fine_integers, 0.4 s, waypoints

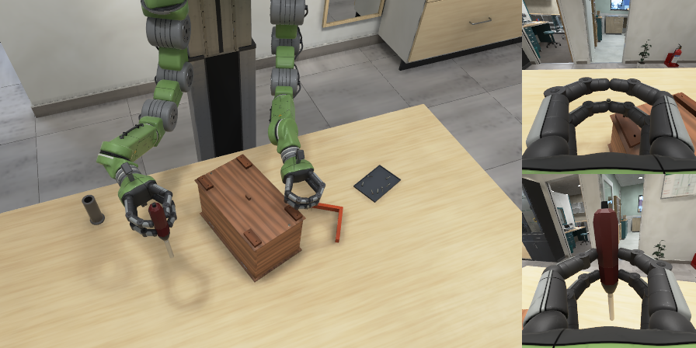R 728 -378 1145, 97 26 1, 26 -96 -6, 23, tips 19 -21 144, 18 18 144, -18 19 144, -18 -20 144. L 707 17 999, 97 -8 -21, -8 -100 0, 0, tips 18 7 130, 18 -6 129, -18 -7 130, -18 6 130. Base. Camera 1341 -361 1988, -61 23 -76, 34 94 0
72790,-37827,114515,-20589,-2128,-20564,2284,1864,-2081,14444,1842,1803,14409,-1842,1916,14432,-1842,-1972,14425,70702,1678,99856,24065,-920,19408,0,1842,697,12955,1842,-646,12933,-1842,-689,12952,-1842,643,12963,0,0,0

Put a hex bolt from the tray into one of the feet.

72772,-37796,114592,-20583,-2146,-20577,811,1846,-136,13625,1842,-1103,12911,-1742,-1080,12934,-1842,1030,13021,70293,-1203,99476,22093,-1947,20523,0,1842,584,12868,1842,-526,12897,-1842,-523,12909,-1842,560,12819,5,-1,0
